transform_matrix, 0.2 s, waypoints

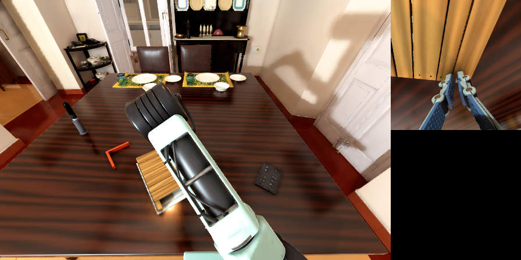R 636 191 66, 32 -18 -93, 50 86 0, 10. Base. Camera 4 134 688, 75 -1 -66, -1 -100 0
matrix: -0.801 0.504 0.323 0.636 0.470 0.864 -0.183 0.191 -0.371 0.005 -0.929 0.066; gripper: 0.010
base: 0.000 0.000 0.000

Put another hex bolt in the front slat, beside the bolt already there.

matrix: -0.802 0.503 0.322 0.636 0.469 0.864 -0.182 0.191 -0.370 0.005 -0.929 0.087
